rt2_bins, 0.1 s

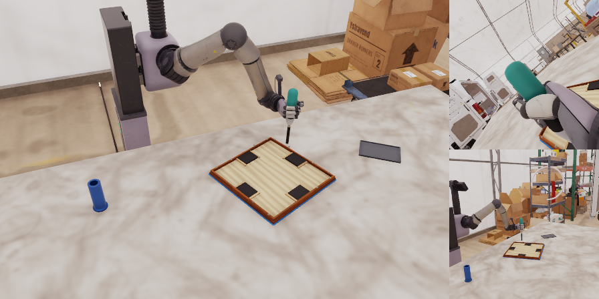R 432 -514 197, 71 -69 12, -70 -71 9, 0, tips 31 49 89, 16 28 64, 5 26 63, -7 23 59. Base. Camera -233 -1495 914, 28 74 -61, 94 -35 0

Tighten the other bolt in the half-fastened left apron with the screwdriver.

0 128 127 128 128 128 128 255 128 128 128 128 128 128 128 128 128 128 128 128 128 128 128
